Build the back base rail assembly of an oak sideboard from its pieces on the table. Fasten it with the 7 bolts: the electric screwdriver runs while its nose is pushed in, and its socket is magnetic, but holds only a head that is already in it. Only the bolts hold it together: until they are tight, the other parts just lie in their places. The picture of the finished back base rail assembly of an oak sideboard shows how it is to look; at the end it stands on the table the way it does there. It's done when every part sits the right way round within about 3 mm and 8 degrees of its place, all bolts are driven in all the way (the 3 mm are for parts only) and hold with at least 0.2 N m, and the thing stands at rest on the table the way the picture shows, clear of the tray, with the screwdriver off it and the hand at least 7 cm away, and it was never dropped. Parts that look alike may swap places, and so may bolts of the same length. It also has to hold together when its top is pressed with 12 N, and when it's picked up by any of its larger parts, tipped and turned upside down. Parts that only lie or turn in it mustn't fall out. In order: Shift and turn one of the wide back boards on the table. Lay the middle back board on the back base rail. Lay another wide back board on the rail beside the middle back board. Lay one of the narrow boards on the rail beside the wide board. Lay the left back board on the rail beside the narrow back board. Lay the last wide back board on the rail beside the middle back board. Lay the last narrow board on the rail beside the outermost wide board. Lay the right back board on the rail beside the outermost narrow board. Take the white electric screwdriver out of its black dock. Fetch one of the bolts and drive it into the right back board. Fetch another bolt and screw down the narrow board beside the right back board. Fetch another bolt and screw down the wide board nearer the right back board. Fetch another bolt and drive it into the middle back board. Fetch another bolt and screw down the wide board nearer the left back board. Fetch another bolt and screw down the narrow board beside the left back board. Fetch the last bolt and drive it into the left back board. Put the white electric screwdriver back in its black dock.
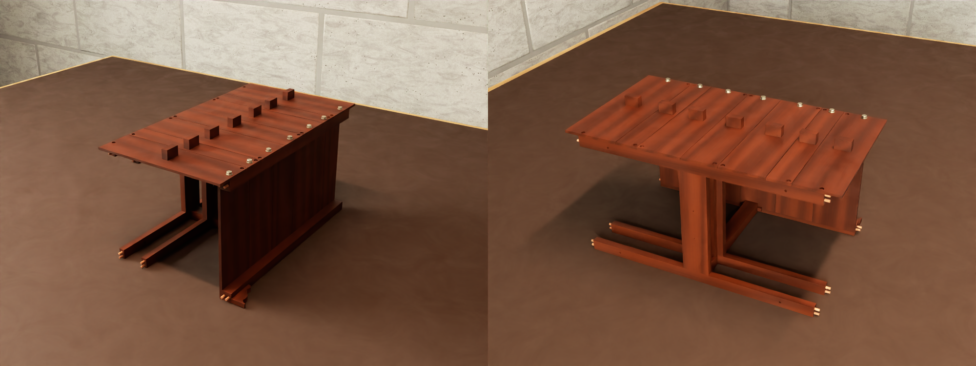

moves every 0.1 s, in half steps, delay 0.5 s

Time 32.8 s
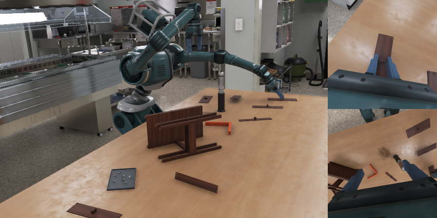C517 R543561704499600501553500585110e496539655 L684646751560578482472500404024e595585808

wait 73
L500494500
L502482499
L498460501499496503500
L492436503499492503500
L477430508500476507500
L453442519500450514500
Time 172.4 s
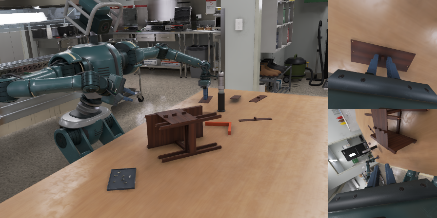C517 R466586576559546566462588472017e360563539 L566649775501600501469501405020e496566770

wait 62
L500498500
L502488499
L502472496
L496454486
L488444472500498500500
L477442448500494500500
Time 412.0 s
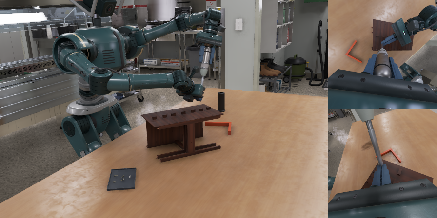C517 R538602607543556571585500448004e441564552 L545563620479591465406471482034e530522709

R477476462499500503500
R463470443497502507500 L497498499502500499500
R444474429492506513500 L492498496507500496500
R429484422487508520494 L483498492512500492500
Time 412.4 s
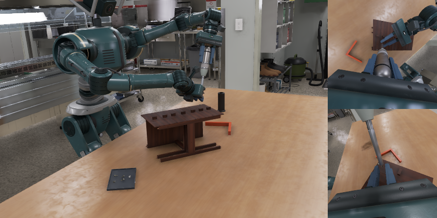C517 R538602607543556571585500448017e441564552 L545563620479591465406472482034e530522709

R422496418483510525500 L466496484520500487500
R420502416482512527500 L450496475530500480500
R419506417483514525500e440462478 L441500469535500477500
R419508417485512524500 L444506470533500478500
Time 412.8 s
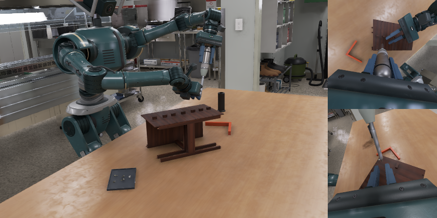C517 R533597600542558570585501447017e435561548 L545563620479592466406472481034e530521709

R419512421484512523500 L461512480523500485500
R422518425484512523500 L481518493512500492500
R422520422483514521500 L496516501
R421524420484514520500 L498512501
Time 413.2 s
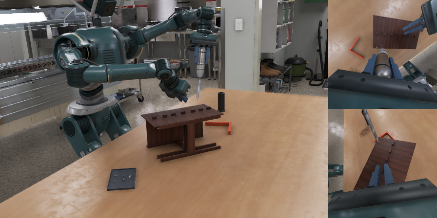C517 R519595584538570561581507441011e422553541 L540563617486596477404481479034e527516701

R421530420483514518500 L498504501500500500500
R422536422482514519500
R424540425482514519500
R424542425482516519500
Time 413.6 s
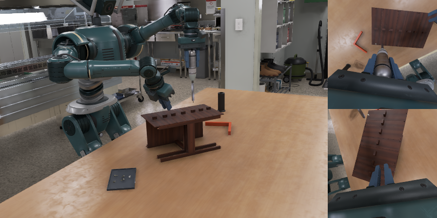C517 R499598564529584546571513431011e409547537 L530566612501600498403500477034e522511688

R427548429481516518500
R427556433478516517500
R433566439478516517500
R441574440479516516500
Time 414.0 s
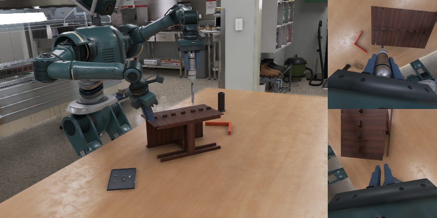C517 R482604546521592532562513422011e397546536 L529568612501600499403500477034e523511688

R453584450482514512500
R463590462487510509500e506514498
R477580479492506506500
R489560491
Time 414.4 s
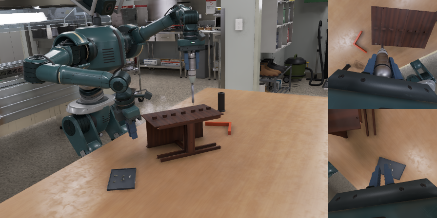C517 R468613533512597519552510415011e389547537 L530568612501600499403500477034e523511688

R494544499
R499526498
R502512499
hold
